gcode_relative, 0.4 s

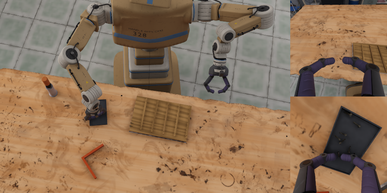R 479 -317 4, 0 0 -100, -40 92 0, 10, tips 0 -14 130, 0 13 131. L 458 297 233, 74 -6 -67, -9 -100 0, 17, tips 0 17 130, 0 -16 130. Base. Camera 1052 -116 1742, -37 4 -93, 5 100 2

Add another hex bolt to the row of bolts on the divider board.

T1 G91 G1 X0.1 Y0.1 Z-3.5 A0.0 B0.0 C-0.3 S9.6
